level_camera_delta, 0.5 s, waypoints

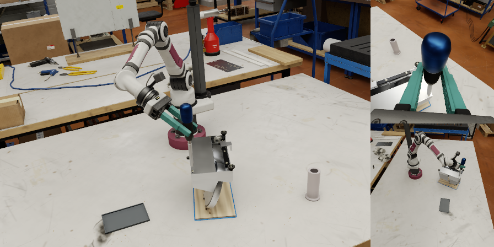R -36 490 940, 74 53 -40, -47 0 -88, 30. Camera 818, -4 45 89, 99 10 0

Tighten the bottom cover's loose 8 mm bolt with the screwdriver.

R500515501500500500470
